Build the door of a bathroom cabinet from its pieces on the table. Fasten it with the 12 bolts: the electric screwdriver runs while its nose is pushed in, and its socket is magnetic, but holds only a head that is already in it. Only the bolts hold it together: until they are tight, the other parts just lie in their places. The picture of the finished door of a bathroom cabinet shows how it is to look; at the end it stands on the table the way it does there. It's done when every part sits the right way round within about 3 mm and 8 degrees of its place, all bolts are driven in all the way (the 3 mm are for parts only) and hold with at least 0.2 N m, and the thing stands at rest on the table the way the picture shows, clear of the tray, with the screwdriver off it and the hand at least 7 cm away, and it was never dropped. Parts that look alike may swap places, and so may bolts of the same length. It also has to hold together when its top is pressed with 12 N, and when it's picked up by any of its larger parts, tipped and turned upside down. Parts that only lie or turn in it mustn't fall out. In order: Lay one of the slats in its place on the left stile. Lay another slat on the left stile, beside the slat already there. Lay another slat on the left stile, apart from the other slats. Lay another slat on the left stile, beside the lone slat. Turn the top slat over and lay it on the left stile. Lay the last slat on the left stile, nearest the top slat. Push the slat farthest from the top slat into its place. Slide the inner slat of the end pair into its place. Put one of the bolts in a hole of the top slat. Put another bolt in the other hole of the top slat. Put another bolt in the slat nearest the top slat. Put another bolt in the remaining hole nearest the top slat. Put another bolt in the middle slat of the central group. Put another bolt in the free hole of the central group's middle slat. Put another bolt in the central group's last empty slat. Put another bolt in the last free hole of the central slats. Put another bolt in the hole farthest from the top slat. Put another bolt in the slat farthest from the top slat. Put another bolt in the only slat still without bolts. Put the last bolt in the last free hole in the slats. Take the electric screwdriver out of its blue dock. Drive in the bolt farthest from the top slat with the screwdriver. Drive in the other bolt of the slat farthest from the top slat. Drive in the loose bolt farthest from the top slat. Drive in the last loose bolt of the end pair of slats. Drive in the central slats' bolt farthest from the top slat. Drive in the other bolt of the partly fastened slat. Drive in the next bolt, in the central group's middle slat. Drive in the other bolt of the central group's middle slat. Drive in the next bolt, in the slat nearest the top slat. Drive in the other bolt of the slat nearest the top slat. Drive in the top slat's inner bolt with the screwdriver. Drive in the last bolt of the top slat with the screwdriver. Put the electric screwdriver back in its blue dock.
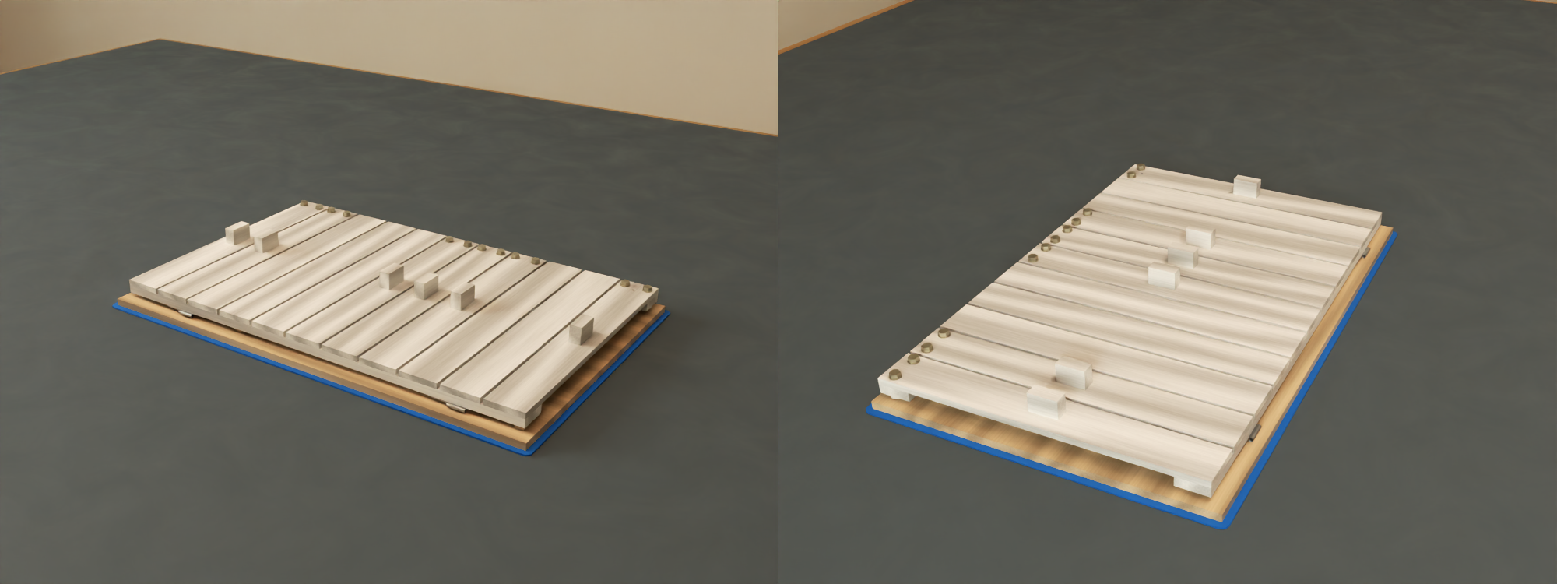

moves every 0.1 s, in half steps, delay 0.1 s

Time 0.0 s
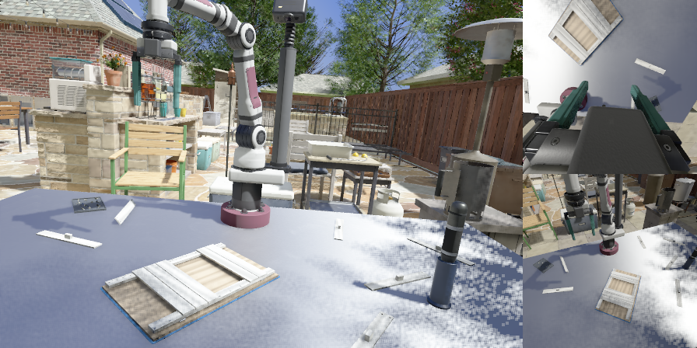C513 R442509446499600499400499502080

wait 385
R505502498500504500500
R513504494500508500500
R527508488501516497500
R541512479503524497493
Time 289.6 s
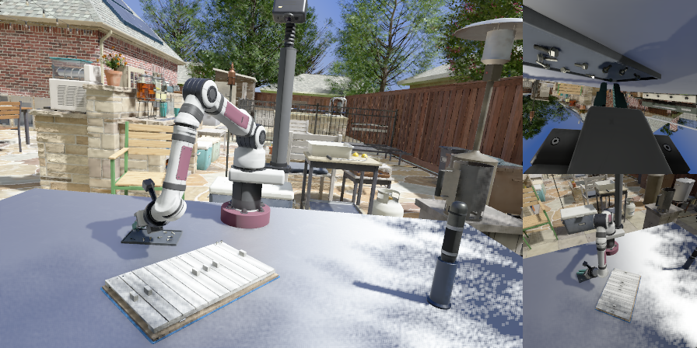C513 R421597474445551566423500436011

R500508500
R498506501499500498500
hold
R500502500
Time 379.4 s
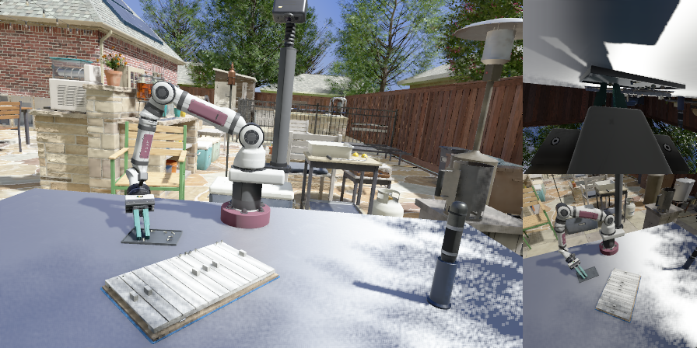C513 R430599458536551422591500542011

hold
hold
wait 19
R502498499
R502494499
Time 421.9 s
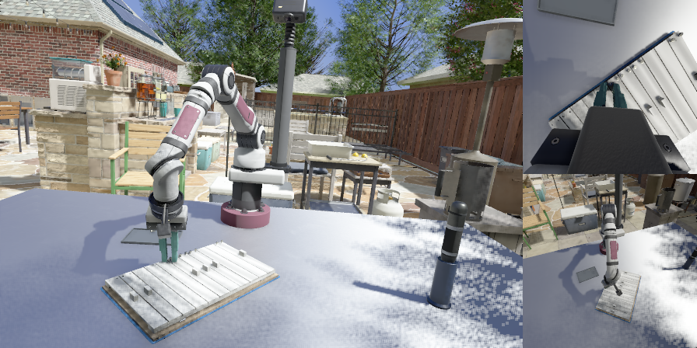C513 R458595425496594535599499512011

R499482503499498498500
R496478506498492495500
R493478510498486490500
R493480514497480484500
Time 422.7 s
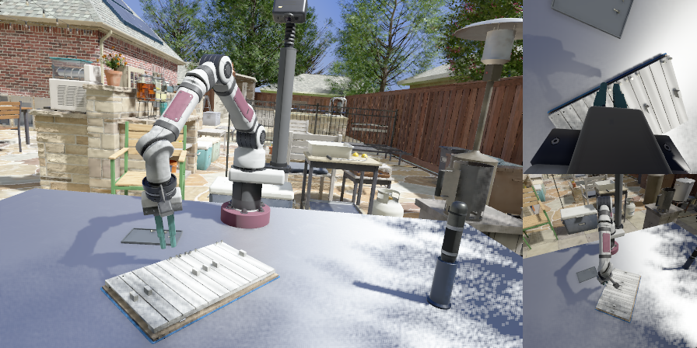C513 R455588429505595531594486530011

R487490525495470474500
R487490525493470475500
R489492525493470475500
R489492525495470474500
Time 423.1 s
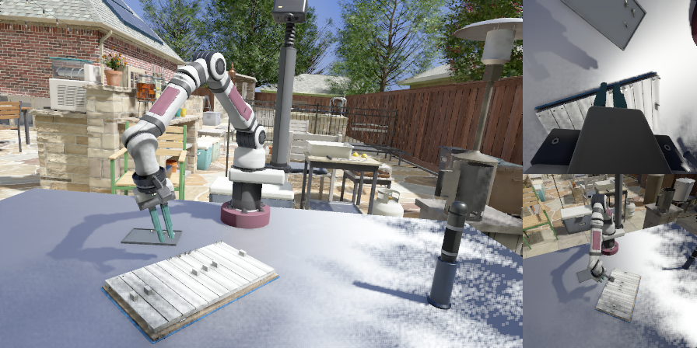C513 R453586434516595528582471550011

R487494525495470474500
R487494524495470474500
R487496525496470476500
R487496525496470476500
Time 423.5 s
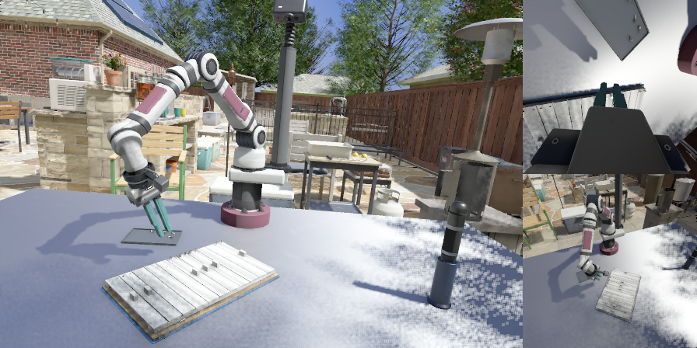C513 R450585439527592529563461567011

R487498525493470475500
R488498527493470475500
R488498527495470474500
R488500527495472474500
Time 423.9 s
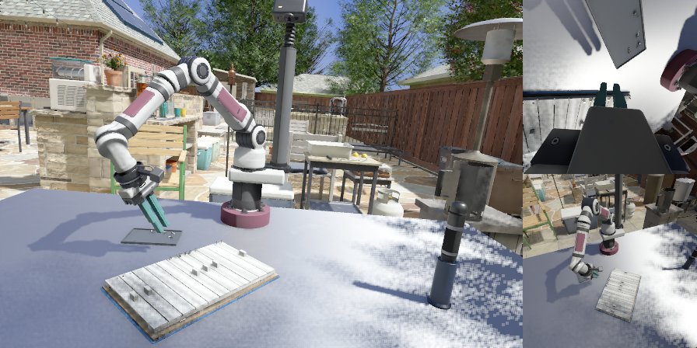C513 R448584445537588531539455580011

R487500525495470474500
R486502526493470475500
R486502528493470475500
R486502528493470475500
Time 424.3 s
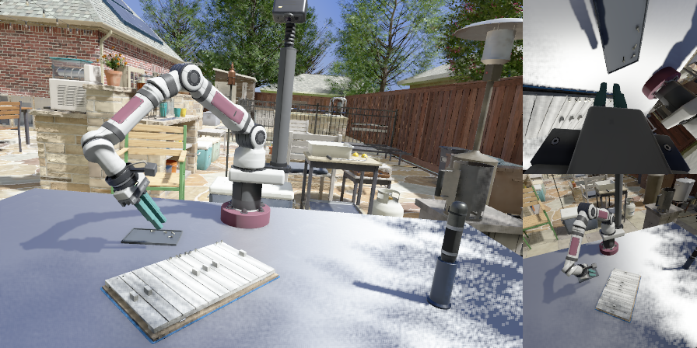C513 R445584450545581536513454588011

R486504526496470476500
R486504526496470476500
R486506528493470475500
R485506529493470475500
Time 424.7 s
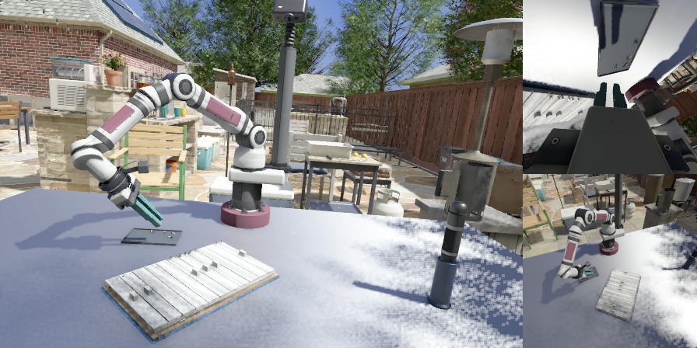C513 R442585456551574543486457589011

R485508529495470474500
R484508527496470476500
R484510527493470475500
R485510529493470475500
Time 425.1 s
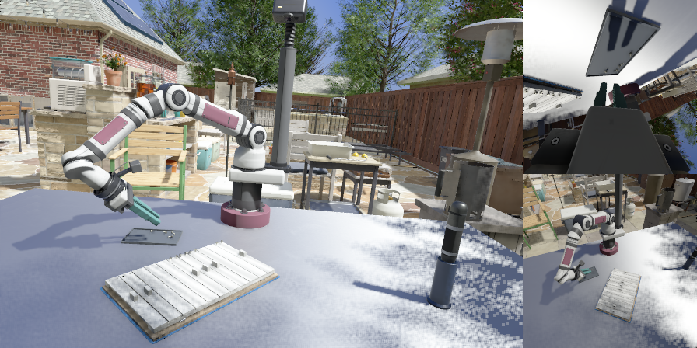C513 R439586461554566551460467585011

R485512529493470475500
R483512530494470476500
R483512530494470476500
R484514527493470475500
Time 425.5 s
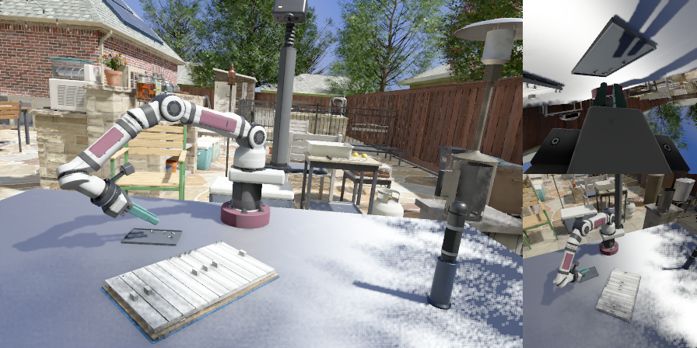C513 R435589467554559560438480576011

R483518525494470476500
R485520524495474480500
R489520518497480484500
R492518512498486490500
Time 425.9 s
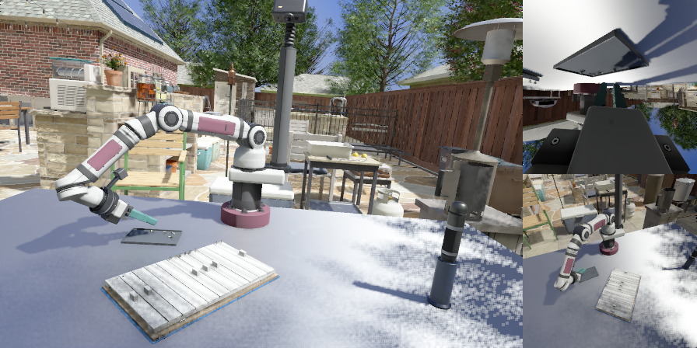C513 R432592472551553568422495563011

R496514506498492495500
hold
hold
hold
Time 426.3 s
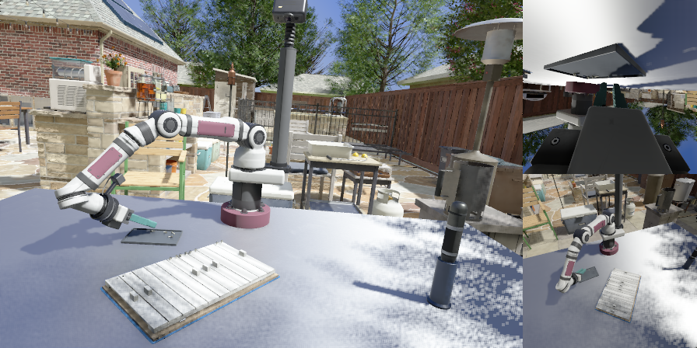C513 R431595474549551570418500558011

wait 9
R500502500
R500504500
R500506500
R500510500
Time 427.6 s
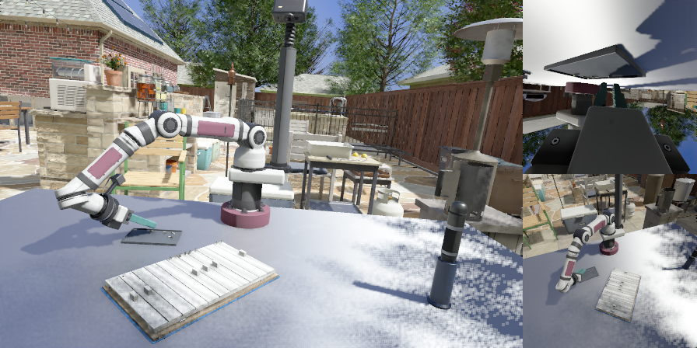C513 R431595474549551570418500558011

R500514500
R500516500502500499500
R500514500
R500510500
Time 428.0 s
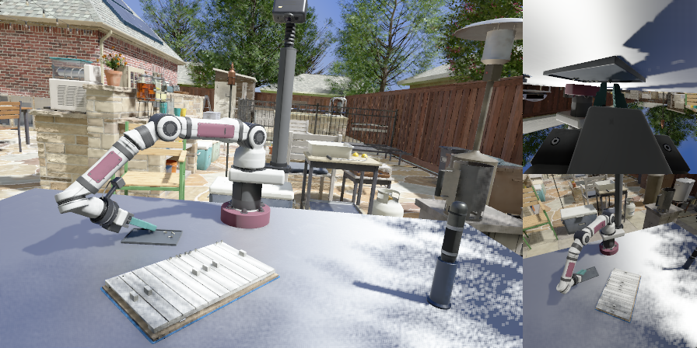C513 R431598474550551570418500558011

R500506500
hold
hold
hold
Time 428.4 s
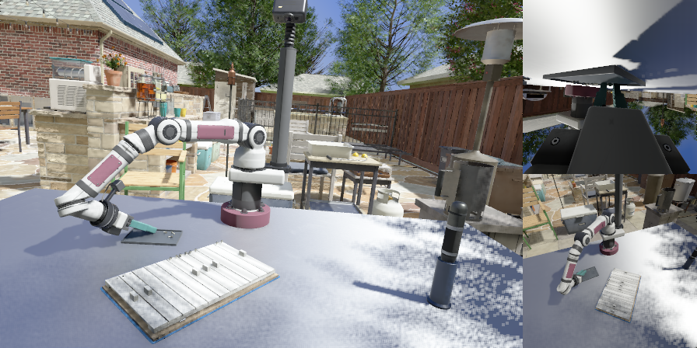C513 R431599474550550571418500558011

hold
hold
hold
R500502500498500501489
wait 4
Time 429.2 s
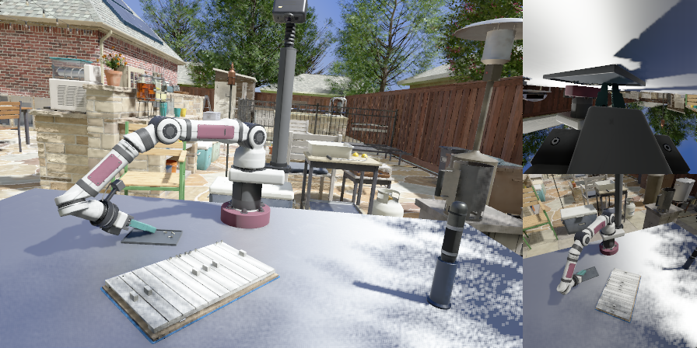C513 R431599474550551570418500558006

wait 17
R500498500
R499492498
R500484496499500503500
R501478488496500506500
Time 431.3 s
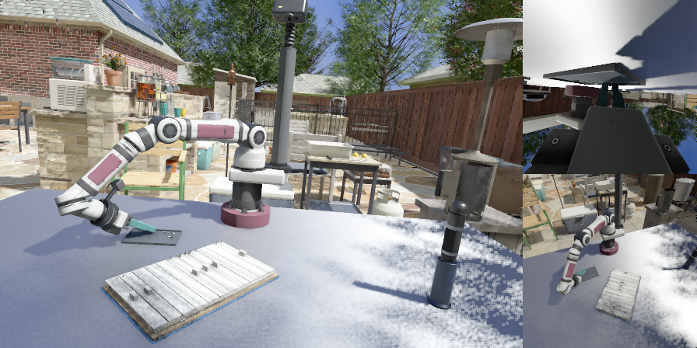C513 R431598474549551570418500558006

R502472475490500511500
R502470460485500516500
R503468444479498522500
R503470435477498526500
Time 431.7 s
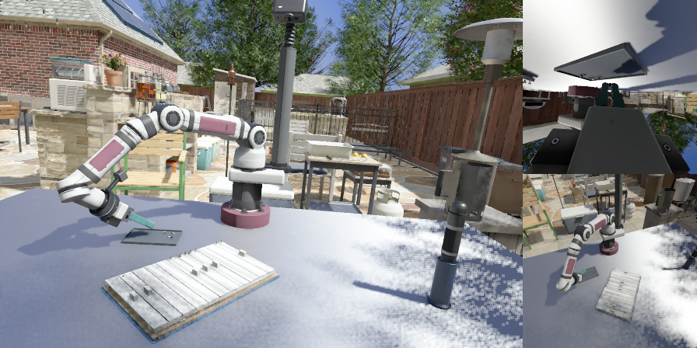C513 R431593469545559567418497557006

R504472430474498529500
R503476429474500529500
R503480429472500530500
R503484429471498528500
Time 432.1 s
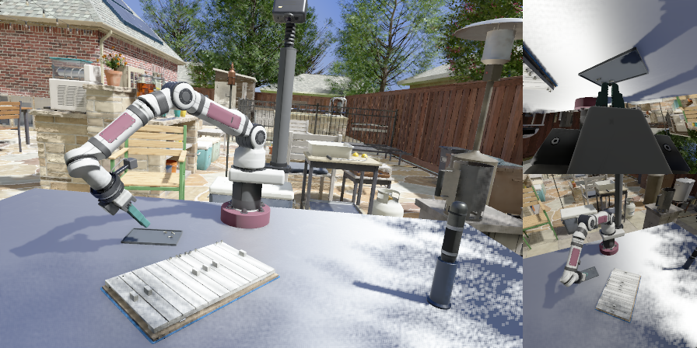C513 R432587455530577556418491557006

R503486429473498528500
R502490427474498529500
R502494427472498530500
R501498425472498530500
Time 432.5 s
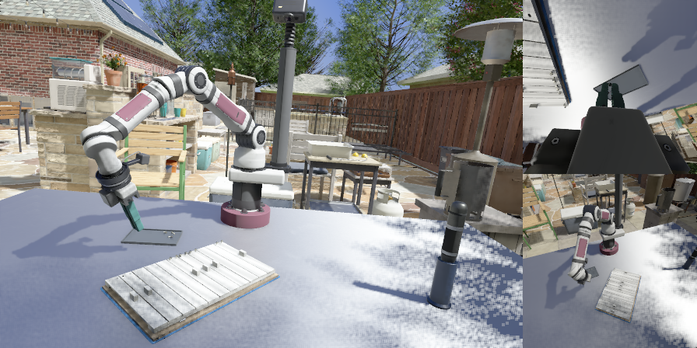C513 R433584440512591540420485558006

R499500426472498530500
R499502426472498530500
R501506425471498528500
R501510425474498529500
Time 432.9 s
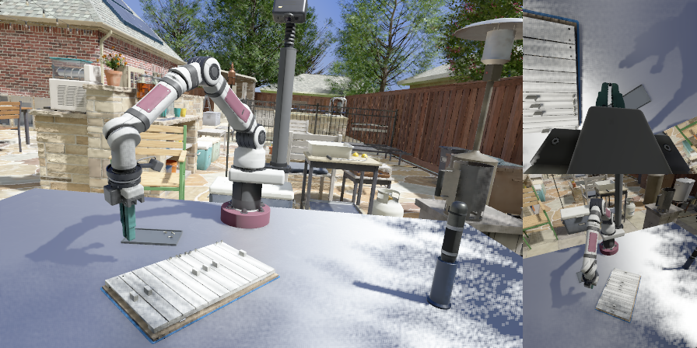C513 R433584425491597522423479560006

R500514428472498530500
R500518432474498529500
R502522436475496527500
R501524445479496522500
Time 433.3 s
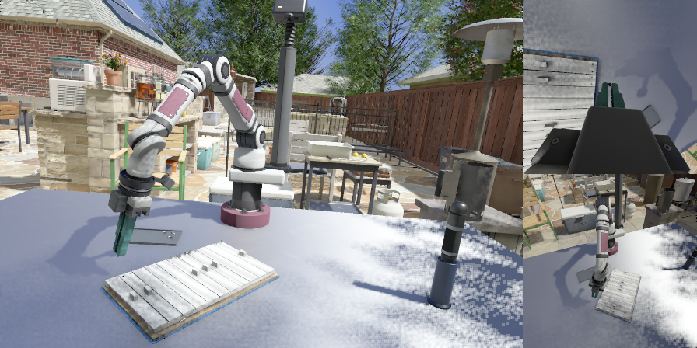C513 R433587410471596504427476564006

R502526460483498516500
R501524478491498509500
R500518491495498504500
R499512498
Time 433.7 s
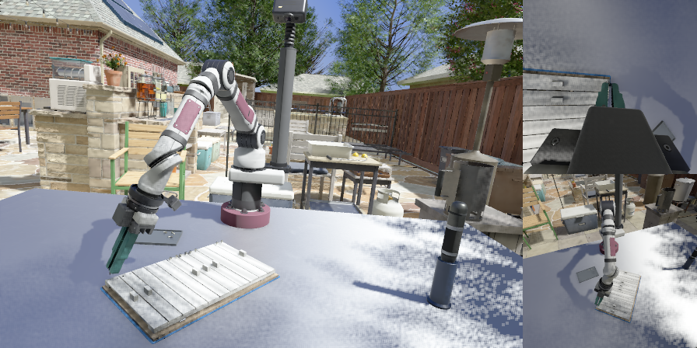C513 R434591401460592493429475566006

R498506501
hold
hold
hold
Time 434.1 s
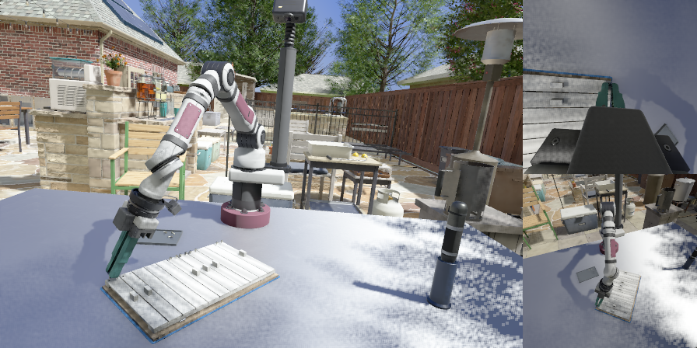C513 R434593401460591492429475566006

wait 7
R500502500
R500506500
R499508498
R499508498
R500506500
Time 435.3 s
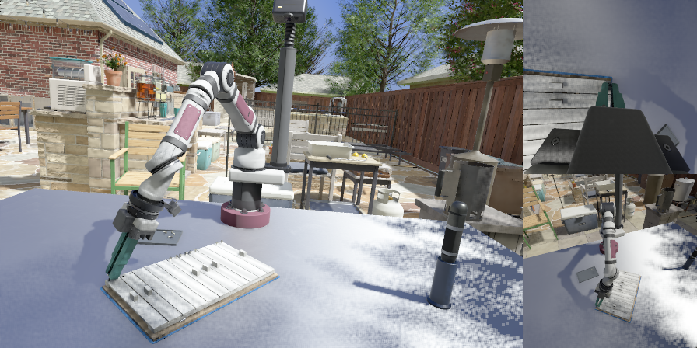C513 R434594401460591492429475566006

hold
hold
hold
hold
hold
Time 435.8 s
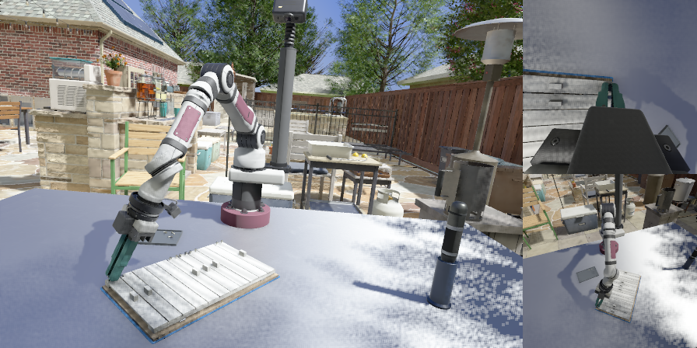C513 R434595401460591492429475566006

hold
R498500501500500500514
R498500501500500500505
R500500500
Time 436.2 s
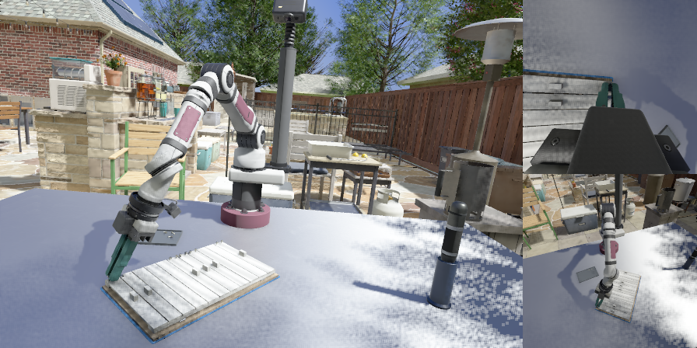C513 R434595401460591492429475566008

hold
hold
hold
hold
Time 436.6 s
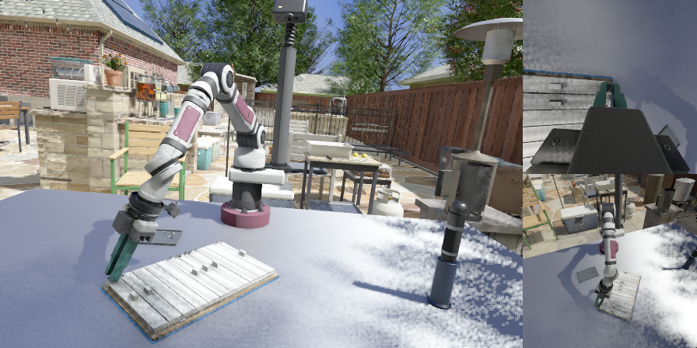C513 R434594401460591492429475566011

hold
hold
hold
hold
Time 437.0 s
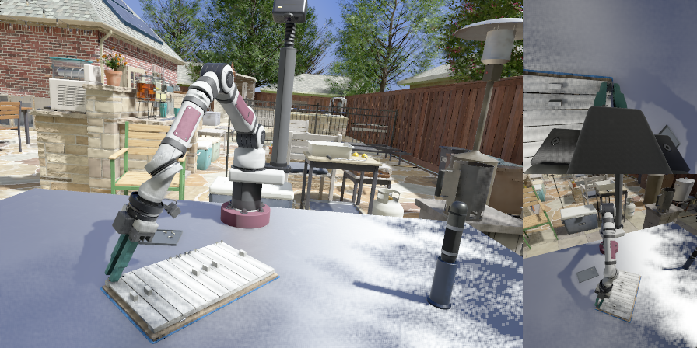C513 R434594401460591492429475566011

hold
hold
hold
hold
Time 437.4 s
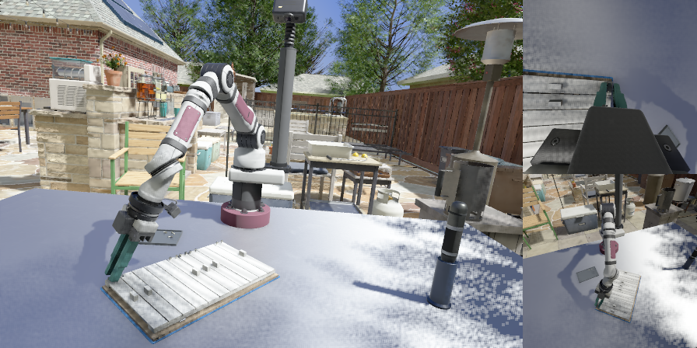C513 R434594401460591492429475566011

hold
hold
hold
hold
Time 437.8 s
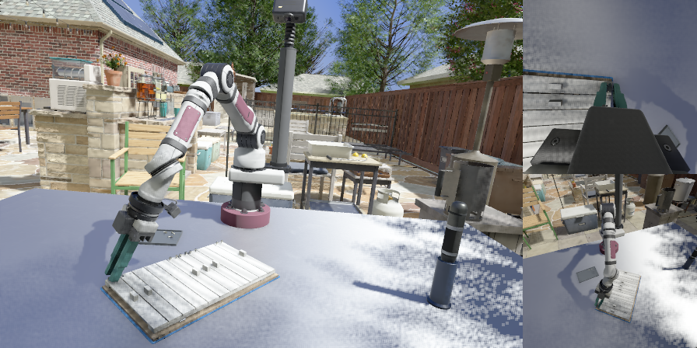C513 R434594401460591492429475566011

hold
hold
hold
hold
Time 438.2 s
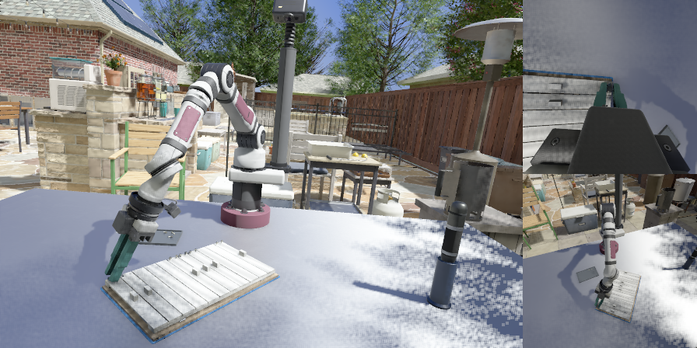C513 R434594401460591492429475566011

hold
hold
hold
hold
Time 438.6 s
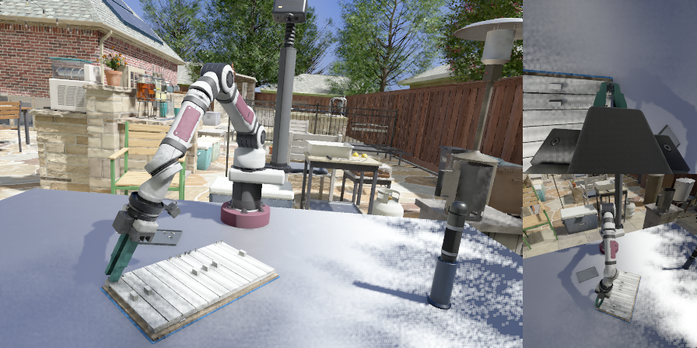C513 R434594401460591492429475566011

hold
hold
hold
hold
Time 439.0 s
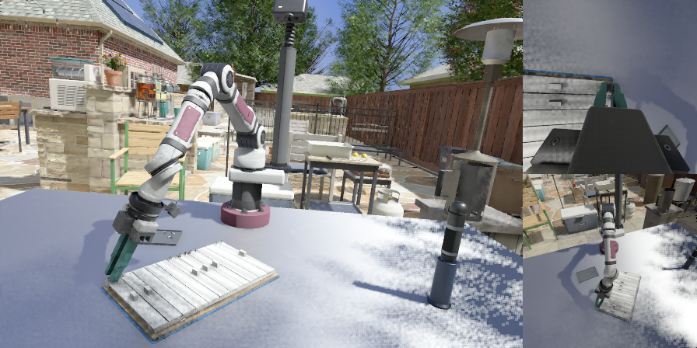C513 R434594401460591492429475566011

hold
hold
hold
hold
